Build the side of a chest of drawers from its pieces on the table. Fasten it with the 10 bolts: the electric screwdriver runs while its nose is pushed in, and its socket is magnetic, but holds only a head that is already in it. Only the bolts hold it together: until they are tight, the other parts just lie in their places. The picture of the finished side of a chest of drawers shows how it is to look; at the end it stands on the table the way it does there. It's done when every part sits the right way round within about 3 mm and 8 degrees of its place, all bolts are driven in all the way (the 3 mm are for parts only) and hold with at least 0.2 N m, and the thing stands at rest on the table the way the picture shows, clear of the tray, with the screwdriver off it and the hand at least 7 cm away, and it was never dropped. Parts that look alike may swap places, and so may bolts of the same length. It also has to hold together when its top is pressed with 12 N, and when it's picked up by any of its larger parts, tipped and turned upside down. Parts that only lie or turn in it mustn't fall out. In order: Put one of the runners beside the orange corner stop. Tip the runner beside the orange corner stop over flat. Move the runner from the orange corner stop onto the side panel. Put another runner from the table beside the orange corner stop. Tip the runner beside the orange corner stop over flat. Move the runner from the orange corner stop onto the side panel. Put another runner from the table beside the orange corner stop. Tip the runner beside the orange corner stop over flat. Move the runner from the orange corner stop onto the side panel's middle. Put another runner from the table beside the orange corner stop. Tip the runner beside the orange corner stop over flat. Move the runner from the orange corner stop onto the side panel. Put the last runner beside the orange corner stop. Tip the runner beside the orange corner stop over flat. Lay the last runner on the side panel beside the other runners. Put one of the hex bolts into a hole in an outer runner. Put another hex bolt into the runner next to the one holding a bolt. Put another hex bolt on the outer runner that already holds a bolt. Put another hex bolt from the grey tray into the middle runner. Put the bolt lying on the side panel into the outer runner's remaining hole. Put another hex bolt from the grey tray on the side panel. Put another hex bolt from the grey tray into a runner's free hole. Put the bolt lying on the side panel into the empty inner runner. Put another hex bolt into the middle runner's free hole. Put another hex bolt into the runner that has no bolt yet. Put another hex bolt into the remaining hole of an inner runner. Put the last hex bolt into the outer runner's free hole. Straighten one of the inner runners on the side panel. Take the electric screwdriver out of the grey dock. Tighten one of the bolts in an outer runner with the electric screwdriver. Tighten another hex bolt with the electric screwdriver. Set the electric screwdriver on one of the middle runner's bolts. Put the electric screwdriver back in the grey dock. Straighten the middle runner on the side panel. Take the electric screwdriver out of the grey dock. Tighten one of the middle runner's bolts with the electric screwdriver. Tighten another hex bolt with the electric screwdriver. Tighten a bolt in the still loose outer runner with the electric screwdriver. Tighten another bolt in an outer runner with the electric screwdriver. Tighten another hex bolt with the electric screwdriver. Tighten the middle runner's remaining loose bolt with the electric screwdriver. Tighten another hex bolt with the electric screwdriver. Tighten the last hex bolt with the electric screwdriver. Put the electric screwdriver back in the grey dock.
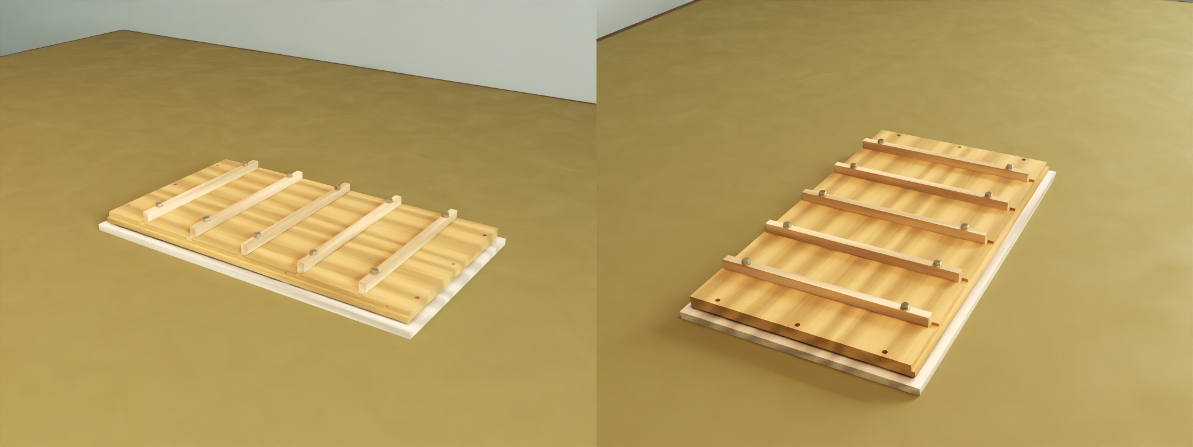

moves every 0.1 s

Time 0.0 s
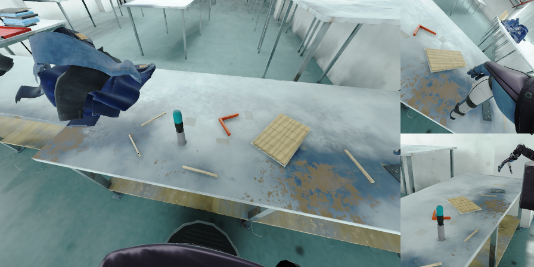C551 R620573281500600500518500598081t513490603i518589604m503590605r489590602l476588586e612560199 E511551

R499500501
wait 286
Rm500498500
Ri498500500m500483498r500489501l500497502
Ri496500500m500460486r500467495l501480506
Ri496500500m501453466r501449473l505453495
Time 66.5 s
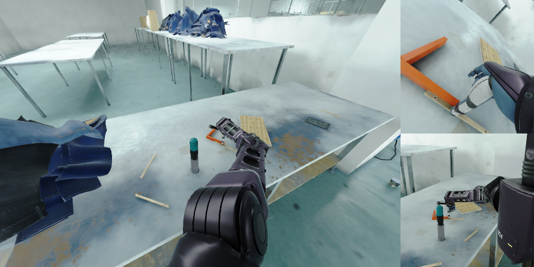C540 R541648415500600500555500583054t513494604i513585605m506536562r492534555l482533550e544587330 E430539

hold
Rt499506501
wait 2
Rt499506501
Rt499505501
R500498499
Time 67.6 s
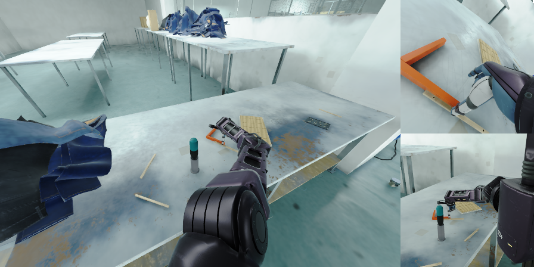C540 R542647414500600500555500583053t513495604i513585605m506536562r492534555l482533550e545587329 E430539

R502494490
R503495488500500501500t499500500
R503495488t500497500i500499500
R502498487502501503500t501503499i499492497
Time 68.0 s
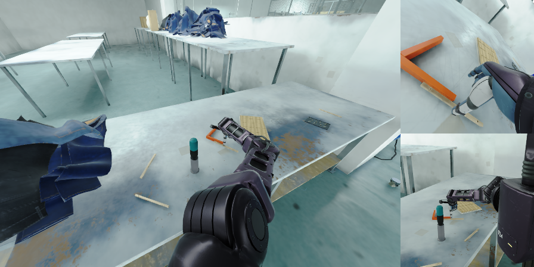C540 R543645410499600500555500583053t512495604i513584605m506536562r492534555l482533550e550587326 E430539

R499501486504502506500t502510494i500487489
R498503485506502508500t500513487i500488487e515508482
R496503486507502509500t500510488i501491490
R496503488506502509500t500509492i501490496
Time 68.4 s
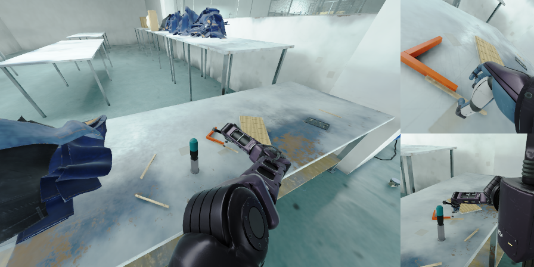C540 R542647404487599509558500582029t513510592i513567592m506536562r492534555l482533550e557591318 E430539

R496503490505502508500t501509497i501490499
R497502493503501505500t501513499i501488500
Ri501495500
Ri501495500
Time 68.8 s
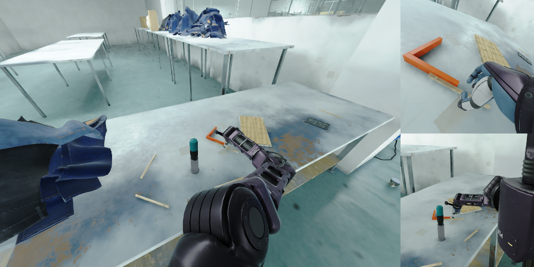C540 R541648402482597513559501581011t514523591i514556592m506537562r492534555l482533550e559594314 E430539

Rt501504500
Rt500496500i501496499
R499499499t500504497i502489495m500500498r500500498l500500498
Rt501512493i503484491m500500497l501500498
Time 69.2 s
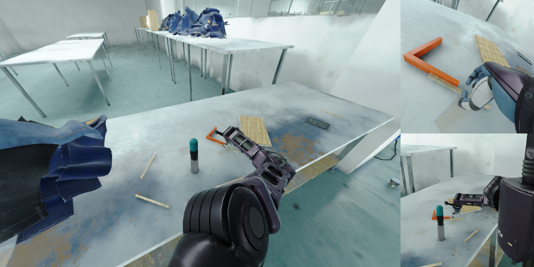C540 R541648402482597513559501581004t514526589i516547589m506537561r492534554l482533549e559594314 E430539

Rt502518491i503484490r500500497l501500498
Rt500497503i498509505m500500502r500500502l500500501
Rt500495503m500500502r500500502
Rt499494503
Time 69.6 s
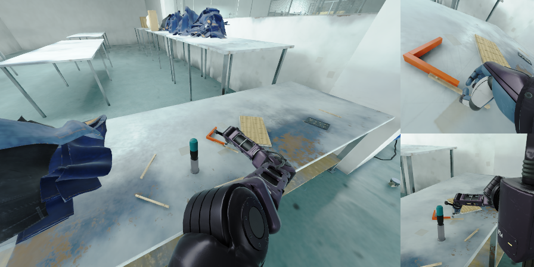C540 R541648402482597513559501581001t515529589i515549590m506536561r492534555l482533549e559594314 E430539

Rm500500501l500500501
Rt500499501
hold
R499501499501500500500
R498505499502500499500
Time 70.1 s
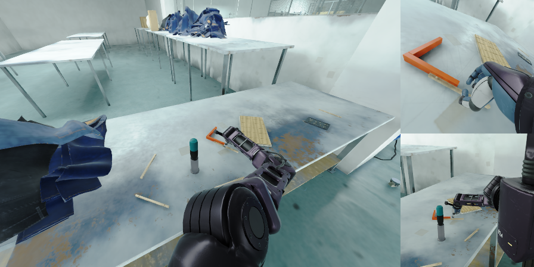C540 R541648402482597513559500581006t515526590i515553592m506536562r492534555l482533550e559594314 E430539

R497509499
R497511500502501499500
R498511500
R500509500501500499500
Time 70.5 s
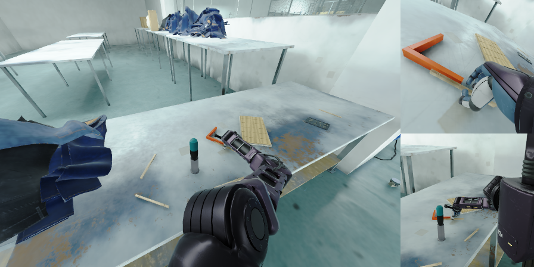C540 R540653402483597516559498580006t515526590i515553592m506536562r492534555l482533550e558597313 E430539

R500507499
R500505498
R499503499
hold
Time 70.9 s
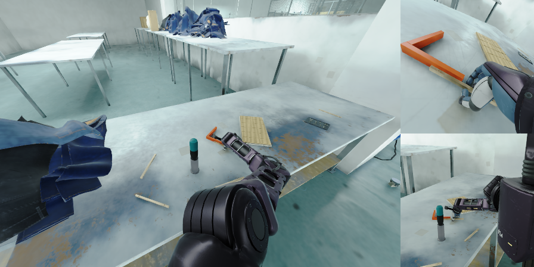C540 R541655402483597516559497581006t515526590i515553592m506536562r492534555l482533550e557598313 E430539

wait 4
R499498500t500500501
R499496500
R499495500
hold
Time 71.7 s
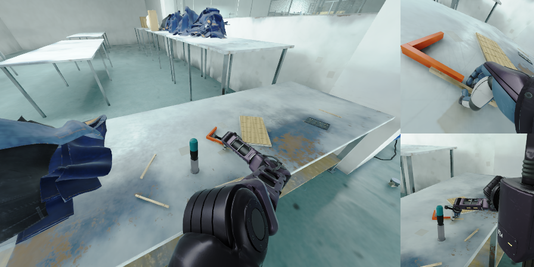C540 R541654402483597516559497581006t515526591i515553592m506536562r492534555l482533550e557598313 E430539

hold
Rt500502500i501497500
R499500499t500505500i501495500
Ri501495500
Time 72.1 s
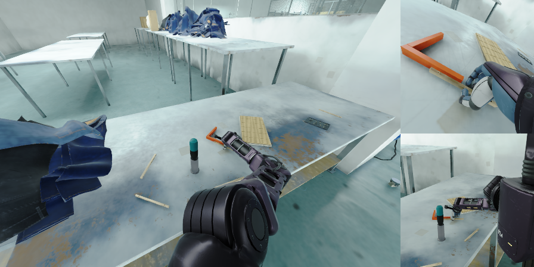C540 R541654402483597516559497581002t515528591i515550592m506536562r492534555l482533550e557598313 E430539

Ri500495500
Rt500498500i500495500
Rt500499499
Rt500502498i500498498m500500499l500500499
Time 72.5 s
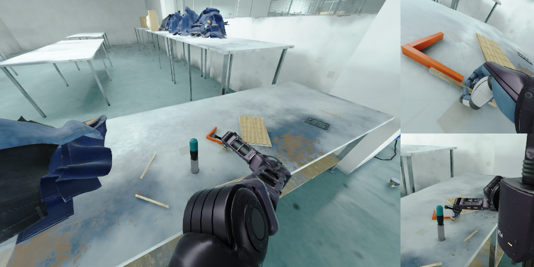C540 R541654402483597516559497581000t515529591i516546592m506536562r492534555l482533550e557598313 E430539

Rt500505497m500500497r500500497l501500498
Rt501506498i501497498
Rm500500497l501500498
Rm500500497r500500498l500500498
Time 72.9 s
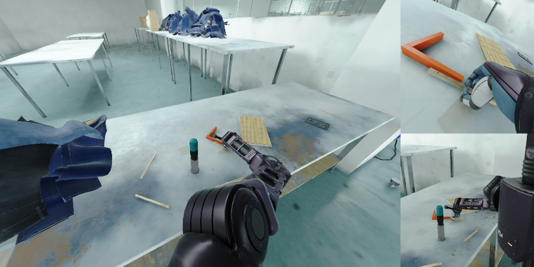C540 R541654402483597516559497581000t515531590i516546592m506537559r492534553l483533548e557598313 E430539

Rt500503499r500500498l500500498
Rm500500498r500500498
Rm500500498r500501498l500501499
Rm500501498l500501499
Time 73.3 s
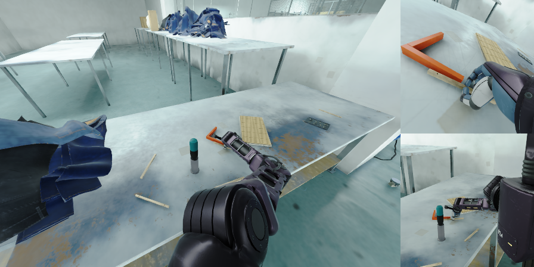C540 R541654402483597516559497581000t515531590i516546592m506537556r492534550l482533546e557598313 E430539

Rl500501499
Rr500501499l500501499
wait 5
Rt501503499
hold
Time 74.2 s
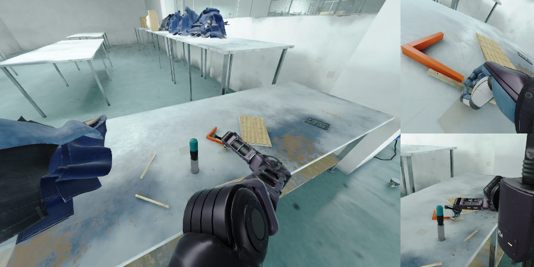C540 R541654402483597516559497581000t515531590i516546592m506538555r492535549l482534545e557598313 E430539

hold
R498496499
R498493499
R498487498
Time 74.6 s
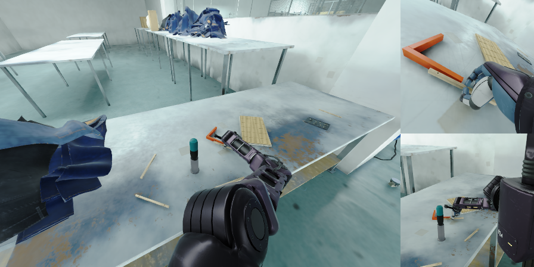C540 R540652402483597516559497581000t515531591i516545592m506538555r492535549l482534545e558597313 E430539

R498482498
R498476498e508489502
R498471499
R499472499
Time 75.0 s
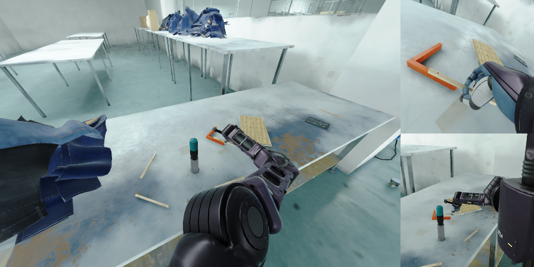C540 R540641402483597516559497581000t515531591i516545592m506538555r492535549l482534545e561593313 E430539

R500477498
R499486498e501500499
R499493499
hold
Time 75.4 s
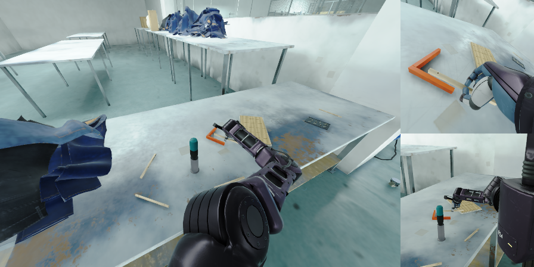C540 R540636401483597516559497581000t515531591i516545592m506538555r492535549l482534545e562592313 E430539

hold
R499500499
hold
Ri500496497
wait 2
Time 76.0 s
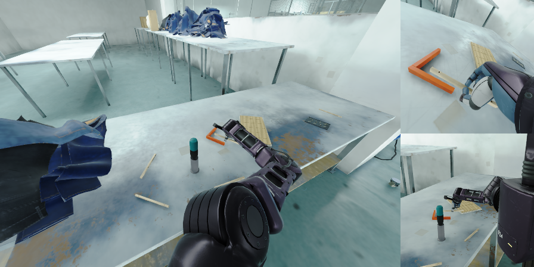C540 R540636401483597516559497581000t515530591i516545592m506538555r492535549l482534545e562592313 E430539

hold
Ri501496498
hold
hold
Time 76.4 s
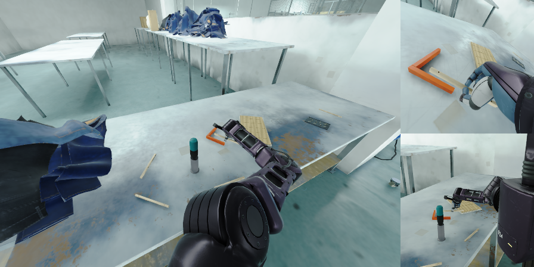C540 R540636401483597516559497581000t515530591i516545591m506538555r492535549l482534545e562592313 E430539

hold
hold
hold
hold
B496496502
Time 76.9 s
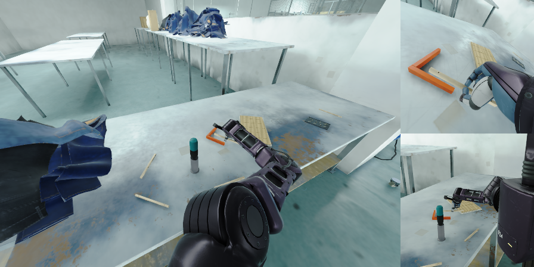C540 R540636401483597516559497581000t515530591i516545591m506538555r492535549l482534545e562592313 E430539

B489489505
B479481509
B471472513
B464465515
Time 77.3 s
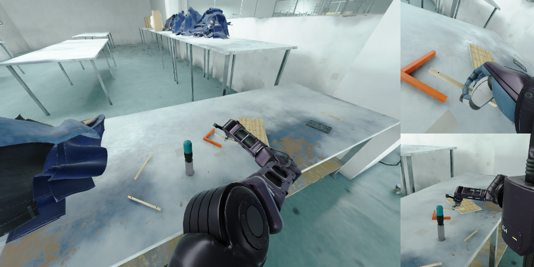C540 R541636402484597516559497581000t515530591i516545591m506538555r492535549l482534545e560592312 E430539

B459461518
B457458519
B456457520
B456458519
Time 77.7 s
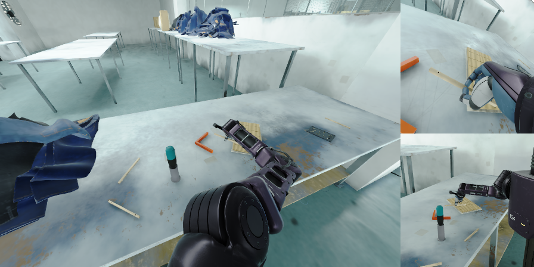C540 R540636401483597516559497581000t515530591i516545591m506538555r492535549l482534545e559592311 E430539

B459460518
B464465516
B471472513
B479480509
